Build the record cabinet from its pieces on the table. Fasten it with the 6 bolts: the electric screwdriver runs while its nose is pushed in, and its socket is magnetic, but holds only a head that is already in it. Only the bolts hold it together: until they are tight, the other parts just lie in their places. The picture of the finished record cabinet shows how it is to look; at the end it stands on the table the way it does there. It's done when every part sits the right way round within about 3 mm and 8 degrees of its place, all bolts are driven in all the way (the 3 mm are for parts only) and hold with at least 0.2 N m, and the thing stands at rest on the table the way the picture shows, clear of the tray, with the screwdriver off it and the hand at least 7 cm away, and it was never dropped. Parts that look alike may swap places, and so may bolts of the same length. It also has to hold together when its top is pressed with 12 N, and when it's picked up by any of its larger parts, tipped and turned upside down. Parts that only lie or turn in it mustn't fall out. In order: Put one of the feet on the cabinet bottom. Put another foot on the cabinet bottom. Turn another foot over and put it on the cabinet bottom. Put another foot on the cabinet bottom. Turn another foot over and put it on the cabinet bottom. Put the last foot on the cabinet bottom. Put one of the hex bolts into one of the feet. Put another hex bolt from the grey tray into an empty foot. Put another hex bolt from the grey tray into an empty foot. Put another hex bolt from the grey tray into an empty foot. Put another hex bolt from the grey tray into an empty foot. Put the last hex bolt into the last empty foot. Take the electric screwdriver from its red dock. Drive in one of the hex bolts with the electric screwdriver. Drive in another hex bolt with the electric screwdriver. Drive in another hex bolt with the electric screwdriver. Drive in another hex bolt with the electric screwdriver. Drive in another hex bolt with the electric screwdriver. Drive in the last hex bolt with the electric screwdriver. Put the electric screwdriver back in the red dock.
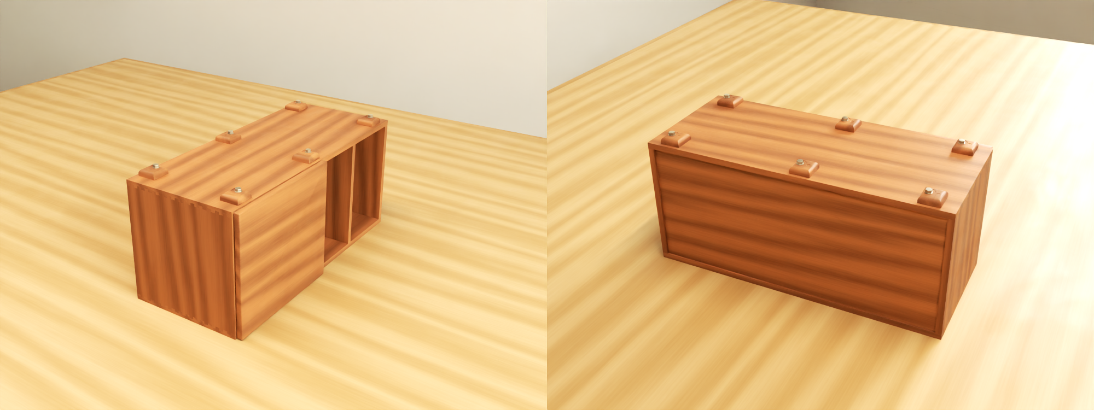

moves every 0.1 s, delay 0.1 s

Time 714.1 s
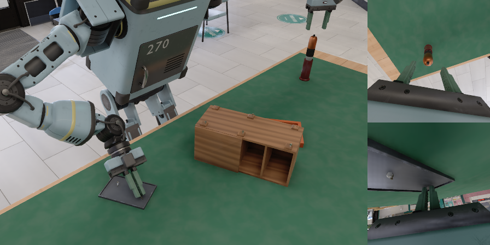C535 R467684413544567439581500558006e388602419 L640626598500600500401500485062e575583639

R502487500501500501500
R506476501504500503500
R515468502508500506500
R527467506511500508500e516489487
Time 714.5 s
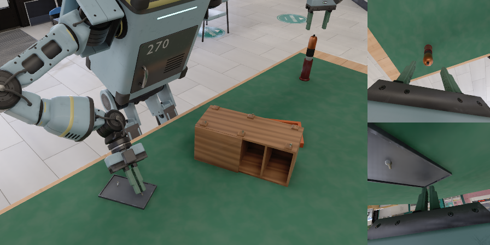C535 R468679414542569441581500558006e386599419 L640626598500600500401500485062e575583639

R536470509513500510500
R541474512515500511500
R543477516516501511500
R542480520517501512500
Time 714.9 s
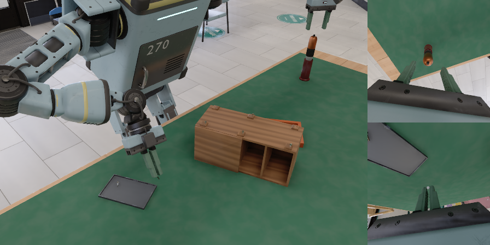C535 R483666417532584456581500558006e398596412 L640626598500600500401500485062e575583639

R541480524518500513500 L500500500
R540481528518500513500
R539482532518501513500
R536483535518501513500e559492500
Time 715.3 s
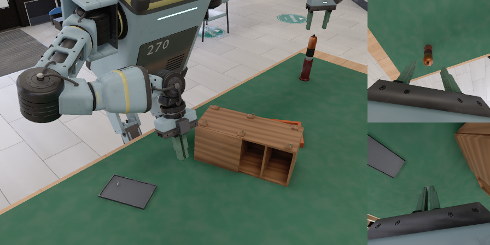C535 R500657427515596478582500558006e424594405 L640626598500600500401500485062e575583639

R533482538518500513500
R531482542518500512500
R527484545517501512500
R524484546517501512500
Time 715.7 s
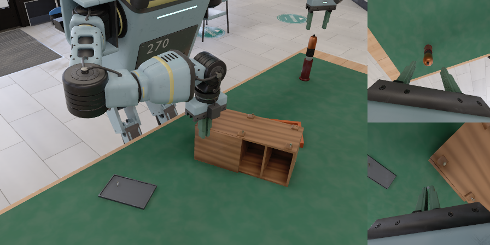C535 R515649443496600505582501557006e448592407 L640626598500600500401500485062e575583639

R520485549516500512500e544503515
R517487551516500511500
R514491551514500510500
R511498549513501509500
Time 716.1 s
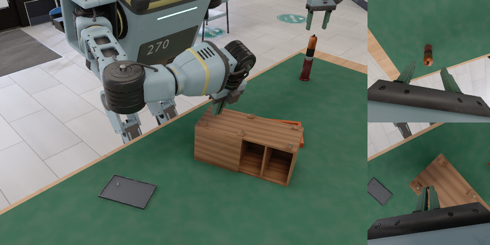C535 R524643464478594528582502557006e468594413 L640627598500600500401500485062e575583639

R506505539511501508500
R503511523508500505500e511512511
R501511510504500503500
R500507503
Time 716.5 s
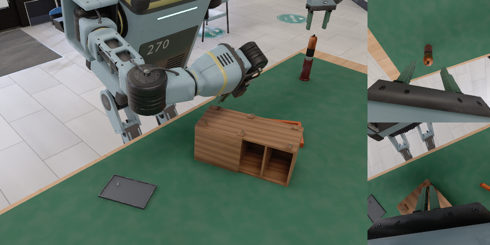C535 R528644481468585542582502557006e477599420 L640626598500600500401500485062e575583639

hold
hold
hold
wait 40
R499502499501500499500
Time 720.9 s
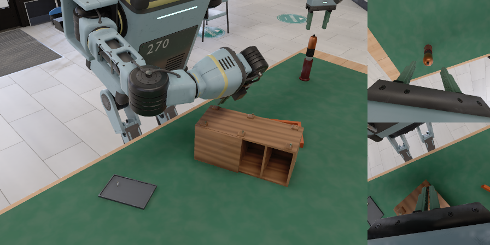C535 R528646481467584543582503557006e478600421 L640626598500600500401500485062e575583639

R498505497
R498505498501501499500
R499504500
R500503500
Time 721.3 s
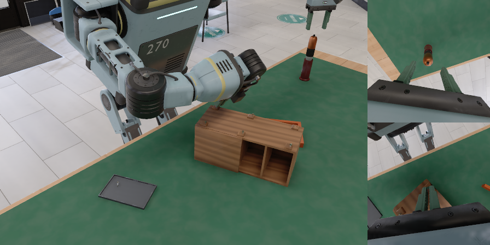C535 R527648481469584545583501556006e476601420 L640626598500600500401500485062e575583639

R500503500
R500503500
R500503500
R500503500
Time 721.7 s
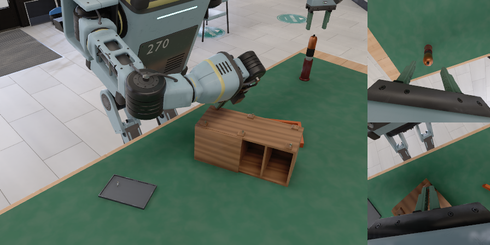C535 R527649481469584545583501556006e476602420 L640626598500600500401500485062e575583639

R500504500
hold
R500504500499500500500
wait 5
R500502500
R500499500
R500498500
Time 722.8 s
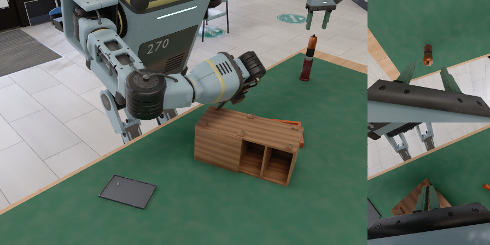C535 R527649481468584545583501556006e476602420 L640626598500600500401500485062e575583639

hold
hold
R500501499
R500502499
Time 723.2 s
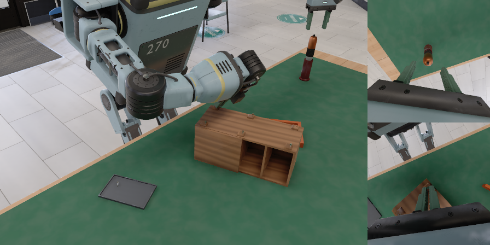C535 R527648481469584544583501556006e476602420 L640626598500600500401500485062e575583639

R500503500
R500503501
R500503501
R500502500
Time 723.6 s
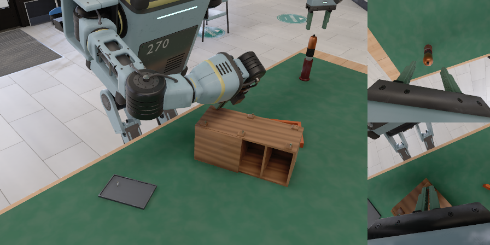C535 R527649481469584544583501556006e476603420 L640626598500600500401500485062e575583639

hold
hold
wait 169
R500502500
hold
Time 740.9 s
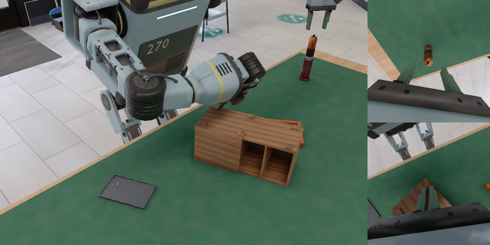C535 R527650481469584544583501556006e476603420 L640626598500600500401500485062e575583639

R500502500
R500501500500500500514
R500500500500500500504
R500498500
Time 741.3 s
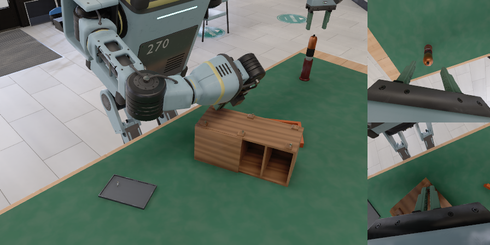C535 R527650481469584544583501556015e476603420 L640626598500600500401500485062e575583639

R501494499
R501487497499500500500
R500477491497501500500
R495472482493502499518e494476490
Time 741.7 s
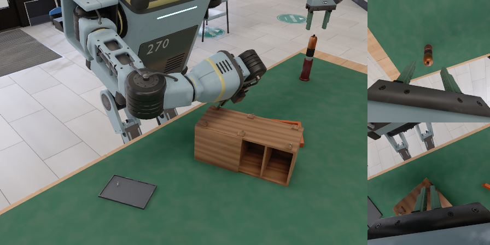C535 R527646480469585543583502556010e476602420 L640626598500600500401500485062e575583639

R483477470489502498500
R473487460486503498500
R468497455484504498500e462482479
R467505455483504497500
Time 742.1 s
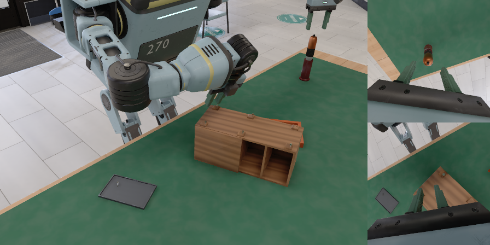C535 R519638466473592529585508551028e468593413 L640626598500600500401500485062e575583639

R466510456482504496500
R465515458481505496500
R465518459481505496500e458494490
R465520460481505495500
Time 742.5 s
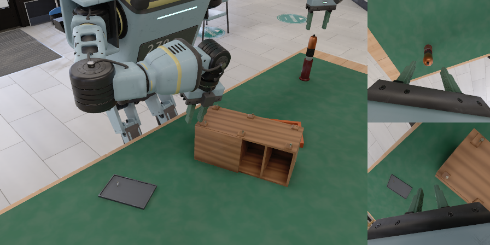C535 R504643447480598505589516542028e450588406 L640626598500600500401500485062e575583639

R465521461481505494500
R464523464481506494500
R464524466480506494500
R463525467480505493500
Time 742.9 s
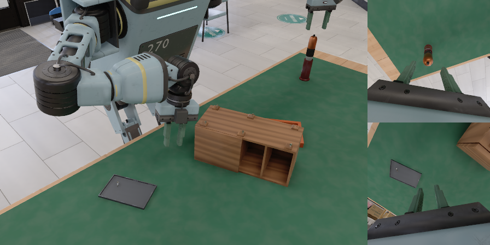C535 R489653430488597478594518529028e431589404 L640626598500600500401500485062e575583639

R462527470481505493500
R462528475482505492500
R461529481482504492500
R460529487482504492500e465512512
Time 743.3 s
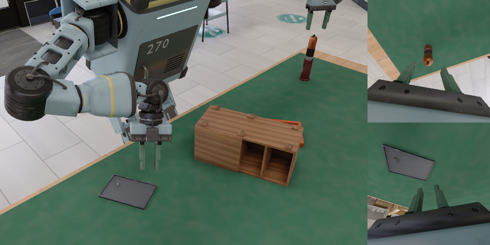C535 R472665418496588453598513517028e412594407 L640626598500600500401500485062e575583639

R459529496483504492500
R460527507484503492500
R464522518486502492500
R472517523488502493500
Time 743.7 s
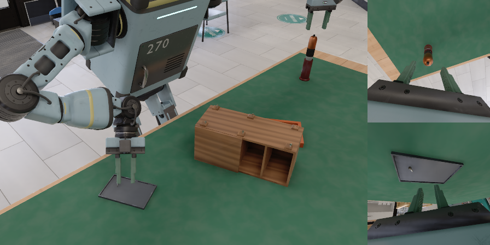C535 R455677419503575434599505510028e399600413 L640626598500600500401500485062e575583639

R482512520492502495500
R491507514495501497500e500517506
R496503506
hold
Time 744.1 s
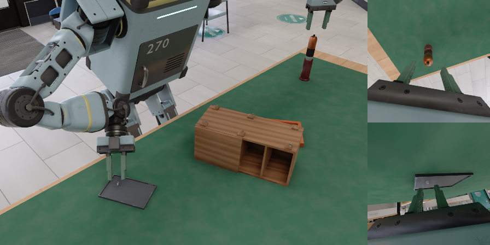C535 R448681426506567426600500508028e398609416 L640626598500600500401500485062e575583639

hold
R500500500
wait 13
R501501500500501500487
R501504500500502500500
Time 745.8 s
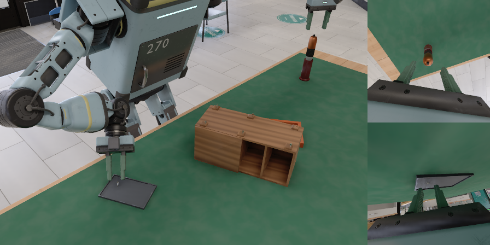C535 R447681426506567426600500508028e398610416 L640626598500600500401500485062e575583639

R501506500500503500500
R500506500
R500505500
R500504500
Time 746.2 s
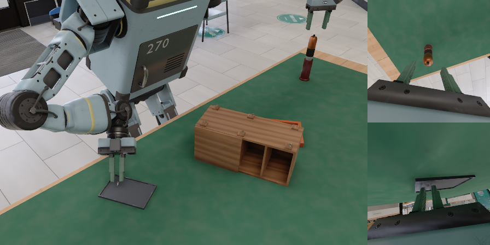C535 R448683426503567426600500504015e399612416 L640626598500600500401500485062e575583639

R500503500
hold
hold
R500501500500500500485
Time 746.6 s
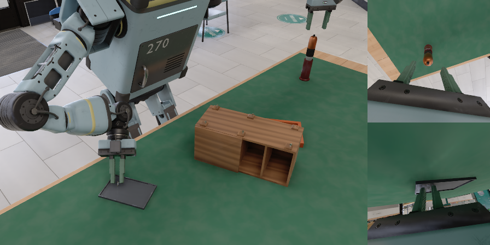C535 R448684426503567426600500504015e400612416 L640626598500600500401500485062e575583639

hold
hold
hold
hold
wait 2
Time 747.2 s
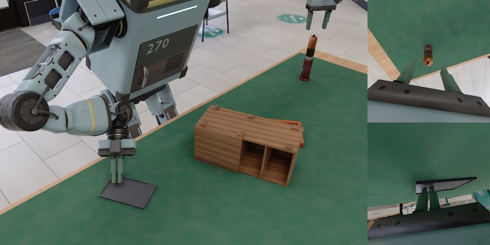C535 R448684426503567425600500504006e400612416 L640626598500600500401500485062e575583639

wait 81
R501500500
R501496501
R503491497501500499500
R512486487504501498500
R523483478507502497500
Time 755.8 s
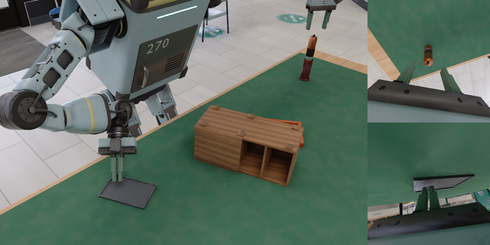C535 R449682425504568426600499504006e399611416 L640626598500600500401500485062e575583639

R532479476509502496500
R539477479511503495500
R543475484512503494500
R545475490512503494500e519486488
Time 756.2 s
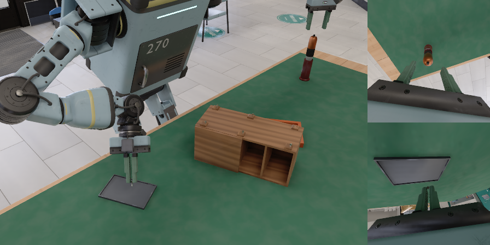C535 R464673416506577437600492499006e399603413 L640626598500600500401500485062e575583639

R545475494513503494500
R546475498513504494500
R546475502514505494500
R547477505515505495500
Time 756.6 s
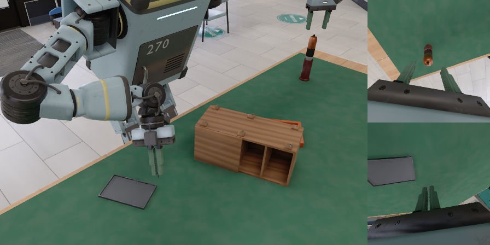C535 R483662414510587452598484492006e408597409 L640626598500600500401500485062e575583639

R547478507515505495500
R547478510515505495500e535492494
R548478512515505495500
R548479514515505495500
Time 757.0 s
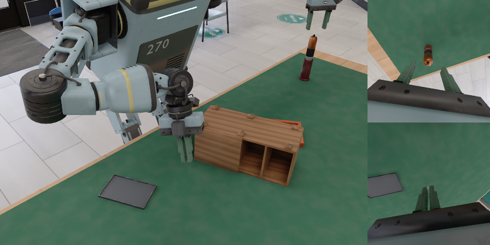C535 R504652417514595472596480480006e422594405 L640626598500600500401500485062e575583639

R548481516515505495500
R548481517516505496500
R549482518516505496500
R549483519515506497500e540498506
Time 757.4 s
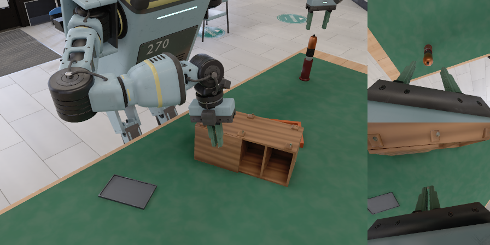C535 R525643424518598493593480468006e439594405 L640626598500600500401500485062e575583639

R548485520515506497500
R550486521515505497500
R549490522515505498500
R550491523514505498500
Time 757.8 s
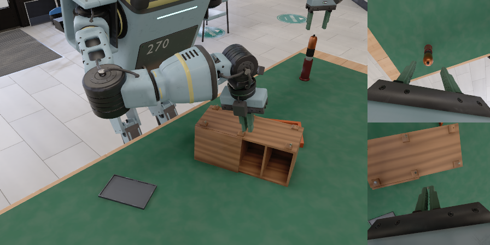C535 R546637433522597514589486457006e457594409 L640626598500600500401500485062e575583639

R550494523514505498500
R549497524513505498500e540502523
R548502524513504498500
R545508522512504499500
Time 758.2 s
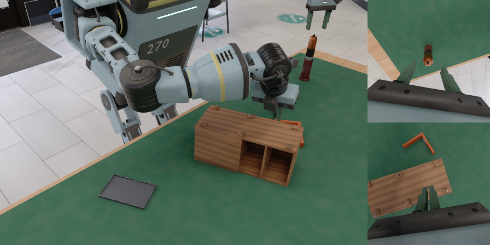C535 R567635443526591532585494448006e475595418 L640626598500600500401500485062e575583639

R541519521511504499500
R533523517509503499500
R519522510506502500500
R507516504503502500500
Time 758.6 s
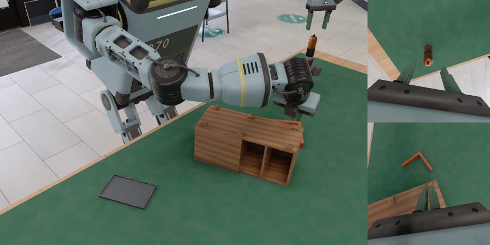C535 R583642452528585545583503444006e490599431 L640626598500600500401500485062e575583639

R501508500501501499500
R500503499
R500501499500500500500
hold
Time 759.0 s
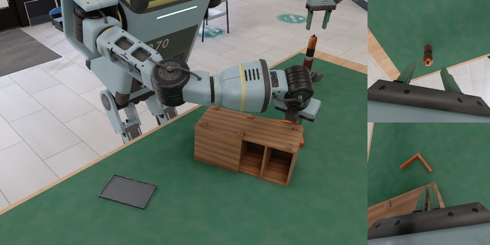C535 R584645452529584546582503443006e492602434 L640626598500600500401500485062e575583639

hold
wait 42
R500501500
R500504501
R501507501500500501500
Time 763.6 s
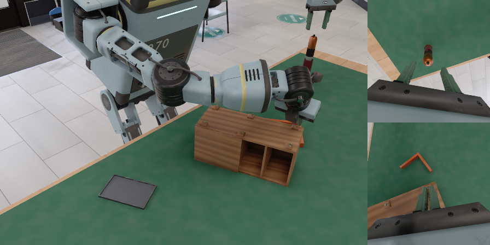C535 R584646452529584546582503443006e492602434 L640626598500600500401500485062e575583639

R501506500
R500503500
R500503500
R500503500
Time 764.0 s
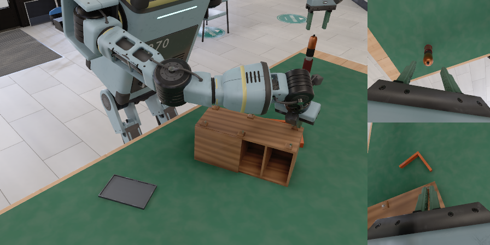C535 R584648452528584546582504443006e492602435 L640626598500600500401500485062e575583639

R500503500
R500502500
R500503500
hold
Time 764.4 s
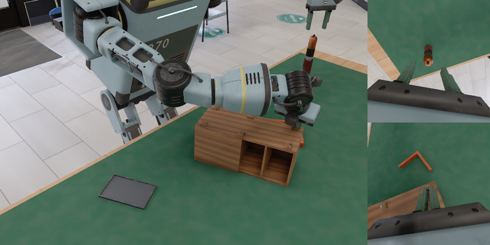C535 R584649452528584546582504443006e492603435 L640626598500600500401500485062e575583639

hold
hold
hold
hold
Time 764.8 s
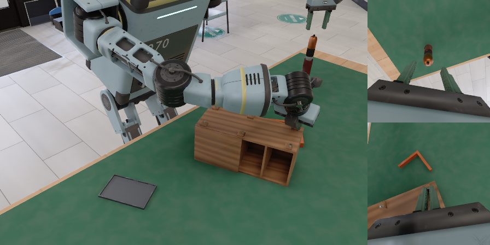C535 R584650452528584546582504443006e492603435 L640626598500600500401500485062e575583639

hold
hold
hold
hold
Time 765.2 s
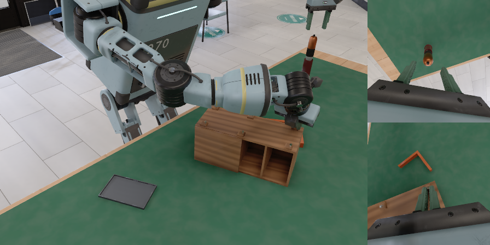C535 R584650452528584546582504443006e492603435 L640626598500600500401500485062e575583639

hold
hold
hold
hold
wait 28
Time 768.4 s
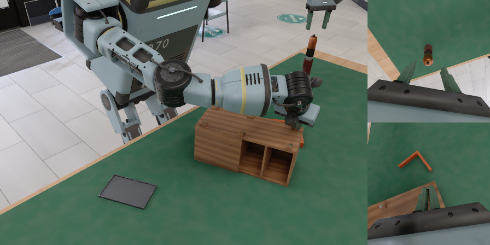C535 R584650452528584546582504443006e492603435 L640626598500600500401500485062e575583639

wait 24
L500502500
L500509501
L500515503
L501517504
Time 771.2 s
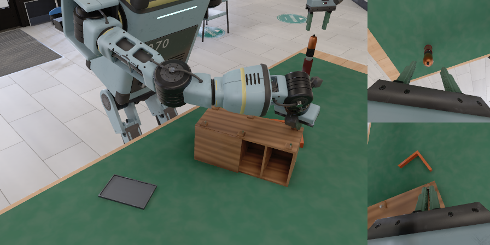C535 R584650452528584546582504443006e492603435 L640628598500600500401500485062e575583639

L500519503500500500484
L500526502
L500532501
L500534500
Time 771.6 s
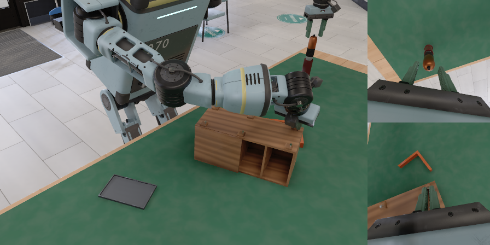C535 R584650452528584546582504443006e492603435 L640637599500600500401500485046e574583640

L499531499e501504499
Re499498497 L499523500
L500513500
hold
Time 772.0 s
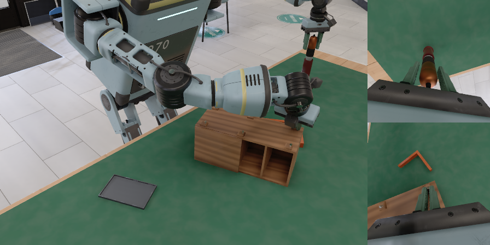C535 R584650452528584546582504443006e492604434 L640650599499600500401500485046e575584639

hold
L500500500500500500460
L500500500500500500460
L500500500500500500460
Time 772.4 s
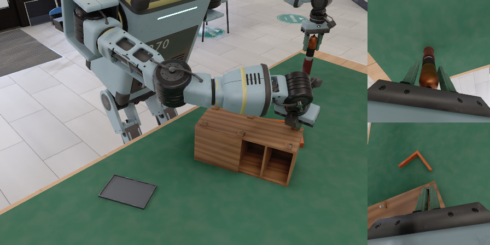C535 R584650452528584546582504443006e492603434 L640651599500600500401500485046e575583639

hold
L500500500500500500460
L499500500500500500490
L499500500500500500490
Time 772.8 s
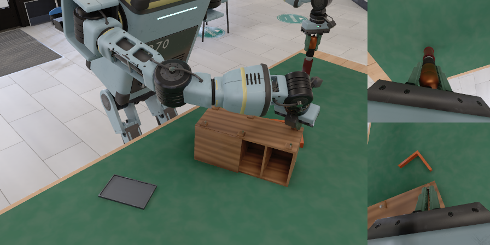C535 R584650452528584546582504443006e492603434 L640651599500600500401500485033e575583639

L499500500500500500490
hold
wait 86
R500501500
R500502500
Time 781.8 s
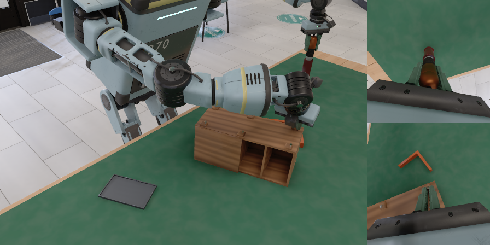C535 R584650452528584546582504443006e492603434 L640651599501600500401501485033e575583640

R500502500
R500501500500500500514
R499500500500500500504
R499499500
